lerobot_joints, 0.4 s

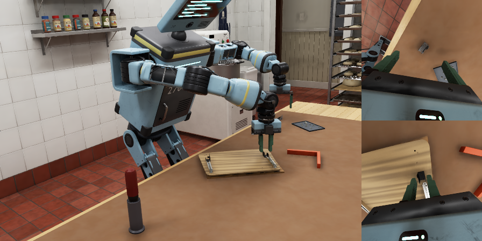R joints 114 2 -112 67 98 -69 -70, 546 9 810, -1 0 -100, 72 70 -1, 27. L joints 102 96 -94 108 86 -72 -53, 348 551 845, 0 0 -100, 91 41 0, 110. Torso joints 417. Base. Camera 1176 -1210 1352, -64 71 -29, 75 65 -6
{"right_j1.pos": 113.6, "right_j2.pos": 1.9, "right_j3.pos": -112.3, "right_j4.pos": 66.7, "right_j5.pos": 97.7, "right_j6.pos": -68.9, "right_j7.pos": -70.4, "right_grip.pos": 25, "left_j1.pos": 101.6, "left_j2.pos": 96.0, "left_j3.pos": -94.2, "left_j4.pos": 108.0, "left_j5.pos": 85.8, "left_j6.pos": -72.2, "left_j7.pos": -52.8, "left_grip.pos": 100, "t1.pos": 416.8, "forward.pos": 0.0, "left.pos": 0.0, "turn_left.pos": 0.0}

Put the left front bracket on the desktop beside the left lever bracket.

{"right_j1.pos": 113.6, "right_j2.pos": 1.9, "right_j3.pos": -112.3, "right_j4.pos": 66.7, "right_j5.pos": 97.7, "right_j6.pos": -68.9, "right_j7.pos": -70.4, "right_grip.pos": 25, "left_j1.pos": 100.9, "left_j2.pos": 95.7, "left_j3.pos": -94.3, "left_j4.pos": 107.5, "left_j5.pos": 85.7, "left_j6.pos": -71.3, "left_j7.pos": -57.7, "left_grip.pos": 89, "t1.pos": 416.8, "forward.pos": 0.0, "left.pos": 0.0, "turn_left.pos": 0.0}
